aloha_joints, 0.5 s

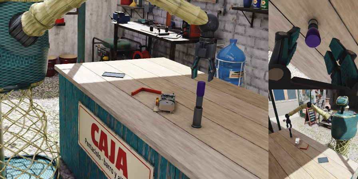R joints 138 41 2 70 -34 -66 125, 799 -675 246, 0 0 -100, 68 -74 0, 62. Torso joints 589. Base. Camera -15 -1999 643, 33 89 -30, 94 -33 6
[2.410, 0.708, 0.043, 1.221, -0.597, -1.148, 2.189, 0.56, 0.589, 0.000, 0.000, 0.000]

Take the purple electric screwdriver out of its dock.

[2.406, 0.709, 0.042, 1.225, -0.597, -1.140, 2.188, 0.48, 0.589, 0.000, 0.000, 0.000]
